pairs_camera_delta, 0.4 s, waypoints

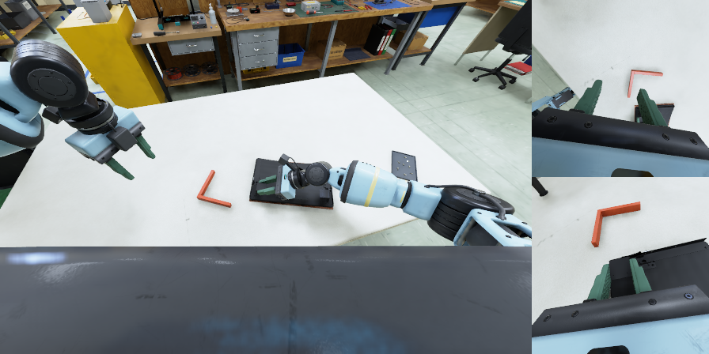R -13 37 633, -82 23 52, 13 -82 56, 32. L -308 -32 429, 0 56 83, 40 -76 51, 60. Base. Head 0 56. Camera 1363, 0 -56 -83

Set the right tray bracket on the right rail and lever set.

R: position x=+0 y=+2 z=+2 grip=-3 | L: position x=+0 y=+0 z=+0
